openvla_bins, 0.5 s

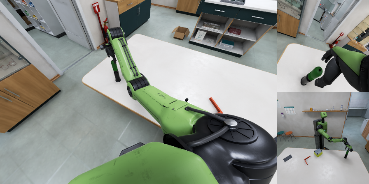R -180 -233 695, 0 56 83, -54 -70 47, 70, tips 15 5 124, 24 89 125, 6 90 125, -10 40 66. Base. Head -22 56. Camera 1435, 0 -56 -83

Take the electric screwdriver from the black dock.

130 154 168 128 129 125 186 128 128 128 128 128 128 128 128 128 128 128 128 128 128 128 128 128
